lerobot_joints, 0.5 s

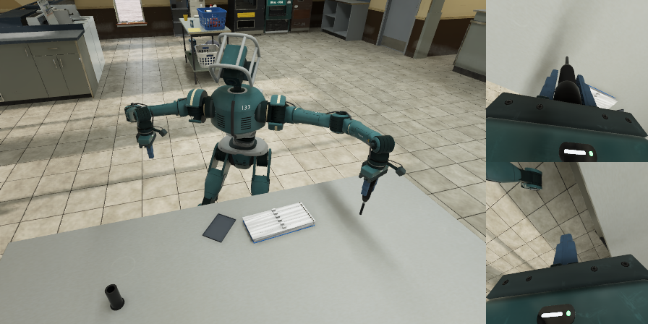R joints 80 70 -59 114 -84 111 -57, 388 -334 264, 0 -1 -100, 98 18 0, 0. L joints 108 65 -97 48 -91 102 28, 465 613 270, 0 0 -100, 72 -69 0, 35. Torso joints 358. Base. Camera 1401 297 999, -81 -16 -57, -19 98 0
{"right_j1.pos": 79.7, "right_j2.pos": 69.7, "right_j3.pos": -58.9, "right_j4.pos": 113.5, "right_j5.pos": -84.4, "right_j6.pos": 111.2, "right_j7.pos": -56.8, "right_grip.pos": 0, "left_j1.pos": 107.9, "left_j2.pos": 65.1, "left_j3.pos": -96.5, "left_j4.pos": 47.8, "left_j5.pos": -91.1, "left_j6.pos": 102.0, "left_j7.pos": 28.2, "left_grip.pos": 31, "t1.pos": 357.9, "forward.pos": 0.0, "left.pos": 0.0, "turn_left.pos": 0.0}

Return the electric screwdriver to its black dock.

{"right_j1.pos": 79.7, "right_j2.pos": 69.9, "right_j3.pos": -58.8, "right_j4.pos": 113.5, "right_j5.pos": -84.4, "right_j6.pos": 111.1, "right_j7.pos": -56.9, "right_grip.pos": 0, "left_j1.pos": 108.1, "left_j2.pos": 65.0, "left_j3.pos": -96.5, "left_j4.pos": 48.1, "left_j5.pos": -91.2, "left_j6.pos": 102.2, "left_j7.pos": 28.4, "left_grip.pos": 0, "t1.pos": 358.0, "forward.pos": 44.4, "left.pos": -69.7, "turn_left.pos": -11.1}
